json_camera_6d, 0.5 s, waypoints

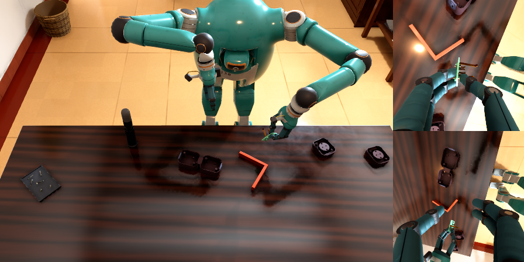R 58 -115 1260, 15 76 63, -10 -62 78, 51, tips 0 -35 146, 12 34 147, -12 33 147. L 308 7 1320, -29 52 80, -34 -84 42, 2, tips 0 10 146, 12 -10 147, -12 -10 147. Base. Camera 1935, 1 -64 -77
{"right": {"position": [0.058, -0.115, 1.260], "rotation": [-0.984, 0.178, 0.018, -0.099, -0.623, 0.776], "gripper": 0.051, "thumb": [0.000, -0.035, 0.146], "index": [0.012, 0.034, 0.147], "middle": [-0.012, 0.033, 0.147]}, "left": {"position": [0.308, 0.007, 1.320], "rotation": [-0.894, 0.151, -0.421, -0.340, -0.841, 0.420], "gripper": 0.002, "thumb": [0.000, 0.010, 0.146], "index": [0.012, -0.010, 0.147], "middle": [-0.012, -0.010, 0.147]}, "base": [0.000, 0.000, 0.000]}

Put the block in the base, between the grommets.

{"right": {"position": [0.134, -0.099, 1.288], "rotation": [-0.961, 0.068, 0.270, 0.177, -0.596, 0.783], "gripper": 0.052, "thumb": [0.000, -0.035, 0.146], "index": [0.012, 0.034, 0.147], "middle": [-0.012, 0.034, 0.147]}, "left": {"position": [0.233, -0.009, 1.321], "rotation": [-0.791, 0.372, -0.486, -0.315, -0.928, -0.199], "gripper": 0.000, "thumb": [0.000, 0.004, 0.143], "index": [0.012, -0.006, 0.146], "middle": [-0.012, -0.004, 0.145]}, "base": [0.000, 0.000, 0.000]}
